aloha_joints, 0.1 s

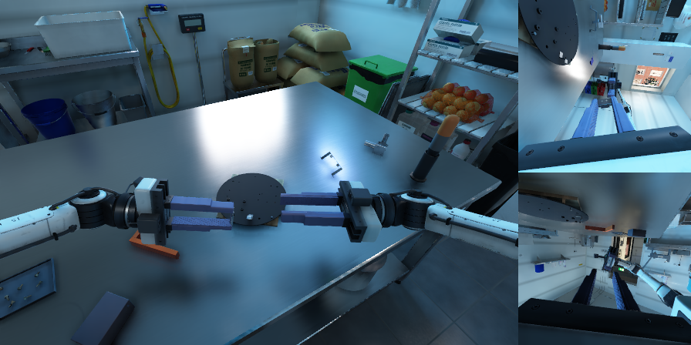R joints 61 49 -89 83 0 55 -115, 479 -56 919, 3 100 0, -100 3 7, 38. L joints 59 54 -83 90 -12 50 -5, 463 65 911, 3 -99 -12, 25 -11 96, 32. Torso joints 324. Base. Head 0 41. Camera 154 0 1301, 75 0 -66, 0 -100 0
[1.021, 0.938, -1.456, 1.563, -0.213, 0.879, -0.079, 0.25, 1.061, 0.860, -1.555, 1.446, 0.005, 0.956, -2.004, 0.30, 0.324, 0.000, 0.000, 0.000, 0.001, 0.722]

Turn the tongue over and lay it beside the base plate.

[0.957, 0.818, -1.382, 1.492, -0.194, 0.869, -0.235, 0.17, 1.059, 0.845, -1.552, 1.454, 0.002, 0.931, -2.002, 0.30, 0.324, 0.000, 0.000, 0.000, 0.003, 0.722]
